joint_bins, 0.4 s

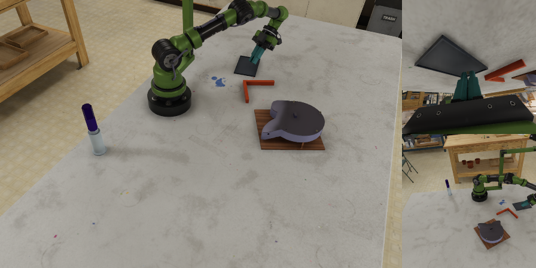R joints -52 67 28 53 -75 135 135, 205 385 42, -23 -62 -75, 94 -34 0, 6. Camera 542 -841 811, -31 64 -70, 90 44 1

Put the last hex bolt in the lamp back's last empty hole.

174 80 163 199 168 54 174 9
